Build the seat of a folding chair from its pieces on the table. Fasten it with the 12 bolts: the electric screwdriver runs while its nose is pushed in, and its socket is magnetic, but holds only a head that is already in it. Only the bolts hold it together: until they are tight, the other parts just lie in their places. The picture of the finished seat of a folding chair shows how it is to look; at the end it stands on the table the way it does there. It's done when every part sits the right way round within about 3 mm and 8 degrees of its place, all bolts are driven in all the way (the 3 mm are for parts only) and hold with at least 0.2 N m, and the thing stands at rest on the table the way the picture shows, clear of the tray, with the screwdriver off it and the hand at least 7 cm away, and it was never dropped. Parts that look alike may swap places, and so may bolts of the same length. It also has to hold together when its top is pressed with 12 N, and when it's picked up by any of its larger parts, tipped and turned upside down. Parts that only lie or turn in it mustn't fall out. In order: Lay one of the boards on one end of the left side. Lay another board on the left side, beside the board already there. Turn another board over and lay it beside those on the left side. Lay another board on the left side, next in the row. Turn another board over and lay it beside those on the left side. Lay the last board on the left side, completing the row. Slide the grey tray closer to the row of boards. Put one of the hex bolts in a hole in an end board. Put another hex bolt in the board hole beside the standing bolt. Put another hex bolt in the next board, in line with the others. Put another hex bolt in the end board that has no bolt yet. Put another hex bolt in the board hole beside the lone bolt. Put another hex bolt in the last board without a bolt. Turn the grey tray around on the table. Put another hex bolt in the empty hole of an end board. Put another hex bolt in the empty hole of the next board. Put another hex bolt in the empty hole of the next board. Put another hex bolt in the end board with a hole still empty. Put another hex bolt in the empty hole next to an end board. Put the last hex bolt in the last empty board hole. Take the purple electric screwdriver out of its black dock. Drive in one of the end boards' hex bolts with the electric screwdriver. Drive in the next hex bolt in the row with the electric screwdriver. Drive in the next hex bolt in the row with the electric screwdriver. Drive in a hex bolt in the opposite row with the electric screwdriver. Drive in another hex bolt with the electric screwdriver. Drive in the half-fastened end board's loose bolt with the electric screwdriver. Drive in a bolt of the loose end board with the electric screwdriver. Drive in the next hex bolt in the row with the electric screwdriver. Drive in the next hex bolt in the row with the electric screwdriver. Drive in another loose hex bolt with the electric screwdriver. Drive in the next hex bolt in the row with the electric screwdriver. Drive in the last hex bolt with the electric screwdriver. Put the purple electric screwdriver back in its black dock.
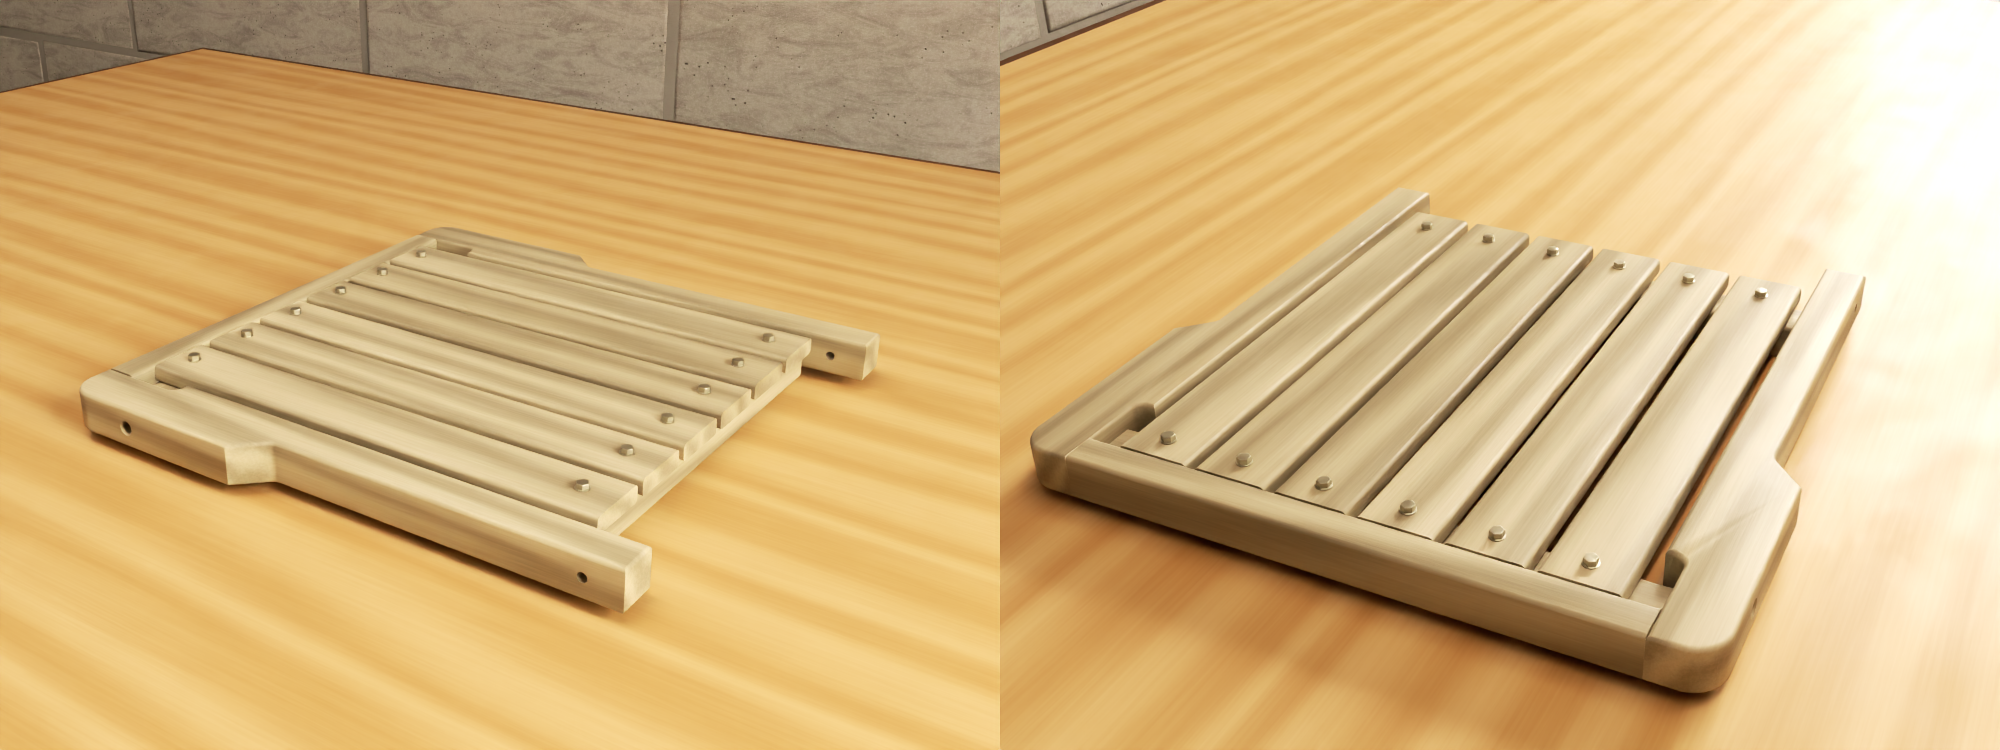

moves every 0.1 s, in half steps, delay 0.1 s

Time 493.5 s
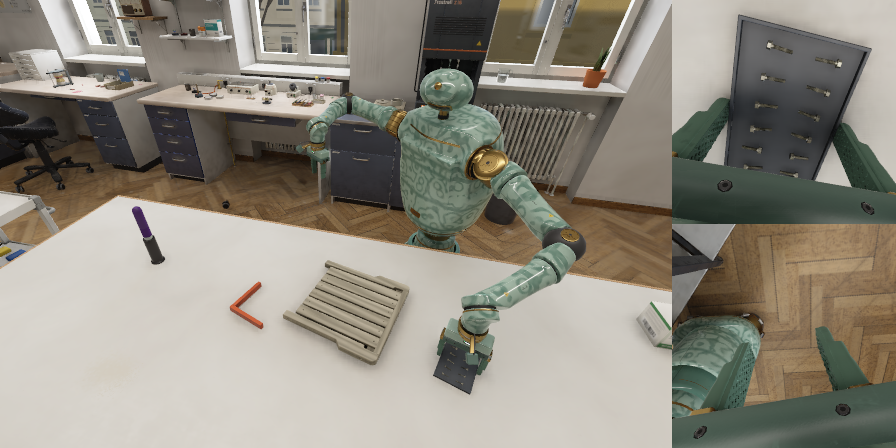C536 R482671586500600499439501579058e517607649 L585705375500600500415500553096e646629410

hold
hold
hold
hold
hold
hold
hold
hold
hold
hold
hold
L500496500500500500500
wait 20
L500496503
hold
hold
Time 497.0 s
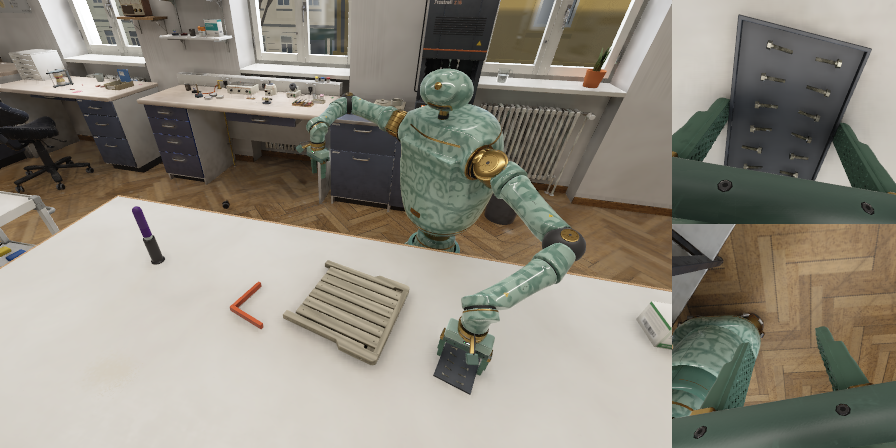C536 R482671586500600499439501579058e517607649 L585705375500600500415500553096e646629410

hold
hold
hold
hold
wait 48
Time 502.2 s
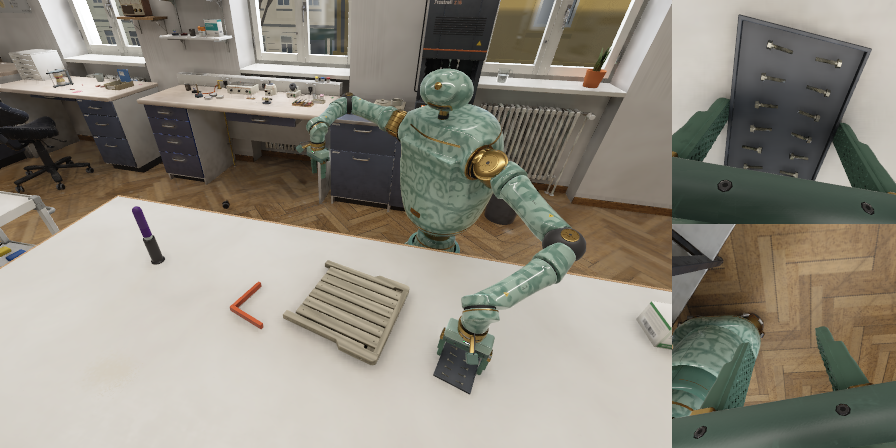C536 R482671586500600499439501579058e517607649 L585705375500600500415500553096e646629410

hold
hold
hold
hold
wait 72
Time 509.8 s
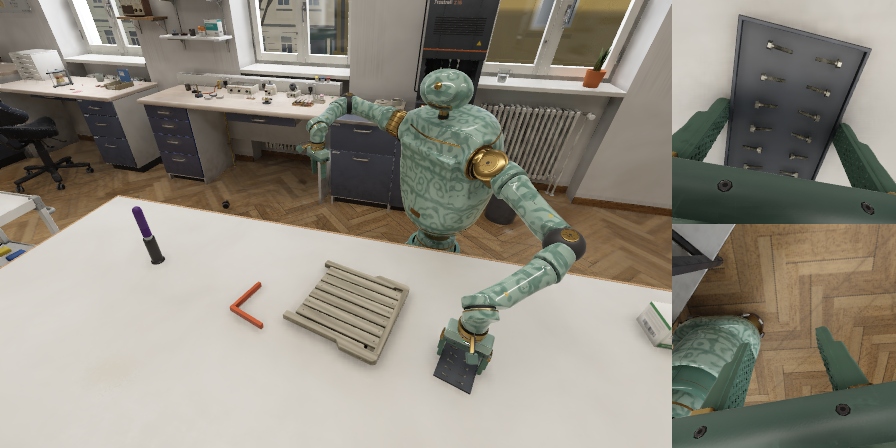C536 R482671586500600499439501579058e517607649 L585705375500600500415500553096e646629410

hold
L500502500500500500514
hold
hold
hold
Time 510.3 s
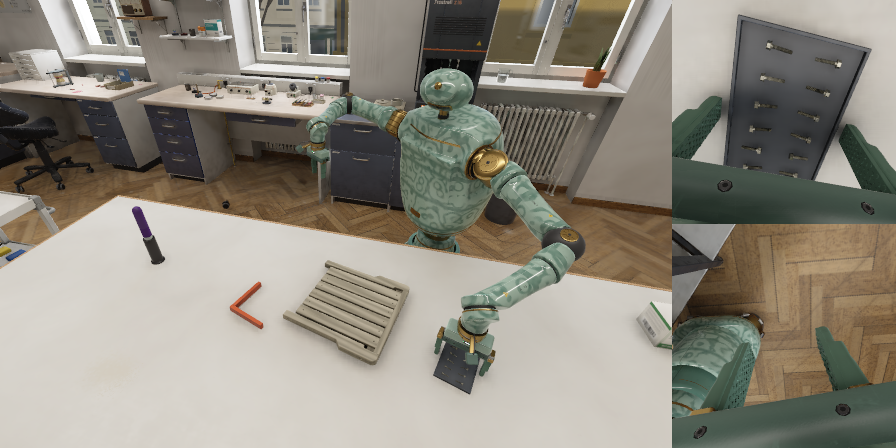C536 R482671586500600499439501579058e517607649 L585705375500600500415500553110e646630410

L502498501
L500492503
L499486502
L497478500
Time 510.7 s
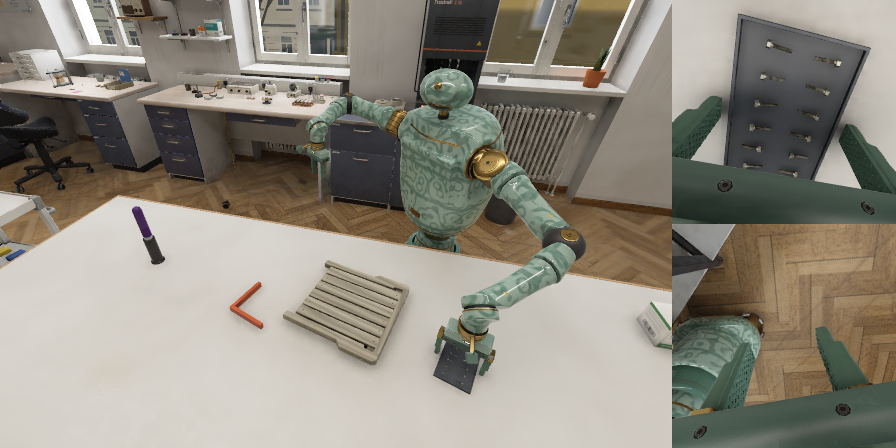C536 R482671586500600499439501579058e517607649 L585704376500600500415500553110e646629410

L497472500497496500460
L497466500491490499460
L496464499486482495460
L493470495479474495460
